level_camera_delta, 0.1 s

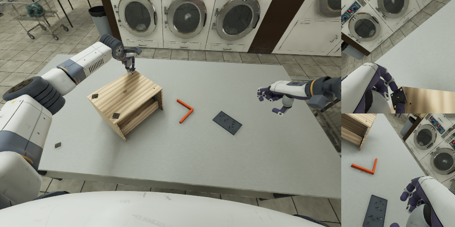R 362 410 328, -4 100 2, -50 -4 86, 27, tips 16 18 106, 16 76 108, 6 44 74, -10 40 66, -21 39 60. L -216 492 654, 0 100 0, -8 0 -100, 13, tips 17 -28 106, 17 -66 107, 6 -44 67, -10 -42 59, -22 -40 54. Base. Camera 713, 0 81 58, 100 0 0

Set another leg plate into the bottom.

R503500499497500496501t500500500i500500500m500500500r500500501l500500499 L495517503502500502497t500499499i500502500m500500499r500500499l500500500 B500500500
